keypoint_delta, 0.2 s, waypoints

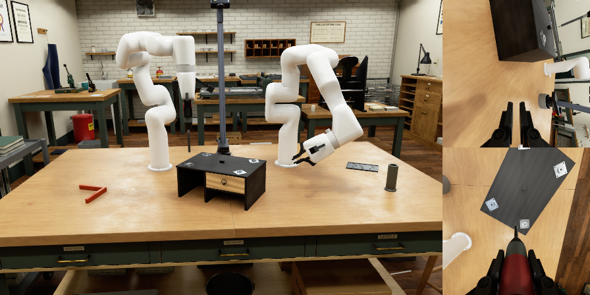R -135 231 1355, 1 100 -1, 8 -1 -100, 36. L 324 458 1412, -84 53 14, -44 -81 39, 10. Camera 585, 0 27 96, 100 1 0

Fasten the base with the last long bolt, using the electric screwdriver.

R471510483501500458495500530 L535502505506516483514516497
